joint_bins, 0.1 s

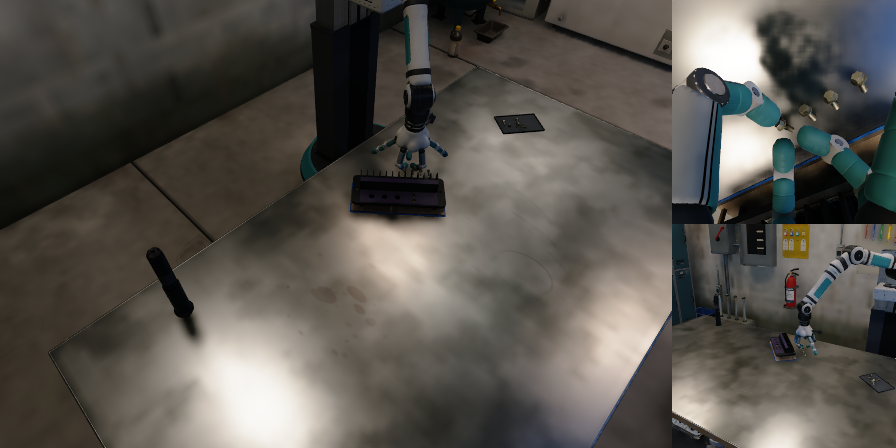R joints 40 68 71 1 42 10, 543 -403 26, -2 3 -100, 63 -78 -3, 21, tips 0 -19 133, 113 -36 129, 11 15 132, -11 15 132, -111 -36 131. Torso joints 755. Base. Camera 1110 -1314 973, -45 46 -76, 72 69 -1

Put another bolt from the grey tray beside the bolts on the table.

122 123 136 128 124 135 39 128 127 128 128 128 128 129 129 128 128 129 128 128 128 128 128 128 128 128
